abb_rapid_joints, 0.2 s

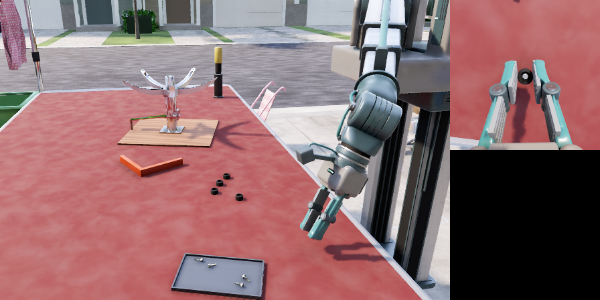R joints -58 76 108 108 -24 -60 -120, 494 570 52, 45 7 -89, 14 -99 -1, 18. Torso joints 694. Base. Camera 783 1169 456, -19 -91 -36, -98 20 0
MoveAbsJ [-58.4,75.5,107.8,107.8,-23.6,-59.9,-120.2], vmax, fine, tool0;
g_MoveTo 17.7;
Set_torso [694.0];
Set_base [0.0,0.0,0.0];

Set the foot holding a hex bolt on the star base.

MoveAbsJ [-55.1,78.6,88.8,88.8,-22.2,-62.5,-122.5], vmax, fine, tool0;
g_MoveTo 13.3;
